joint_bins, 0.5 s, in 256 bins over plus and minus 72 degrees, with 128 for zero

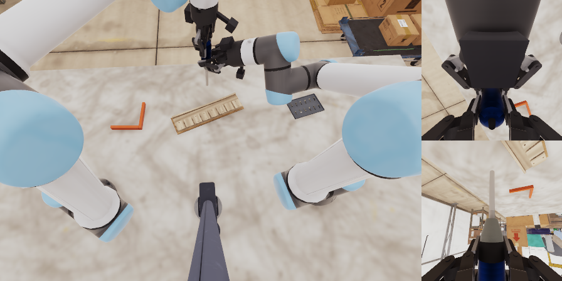R joints 13 -1 134 181 47 -32, 459 -21 282, 38 79 -48, -91 42 -1, 36. L joints 35 12 80 91 90 -80, 460 -18 332, 0 0 -100, -91 42 0, 36. Camera -100 -3 841, 41 -2 -91, -6 -100 0

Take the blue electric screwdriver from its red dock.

128 128 128 128 128 128 186 128 128 128 129 128 128 79
